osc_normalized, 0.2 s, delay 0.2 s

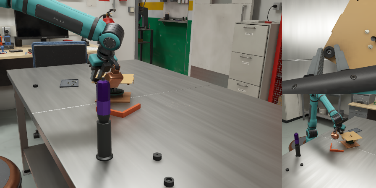R 627 -171 113, -8 57 -82, 99 14 0, 24. Base. Camera 196 -1273 398, 49 82 -29, 86 -51 2

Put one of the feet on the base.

[0.002, -0.004, 0.017, 0.000, 0.000, 0.000, 1.00, 0.000, 0.000, 0.000]
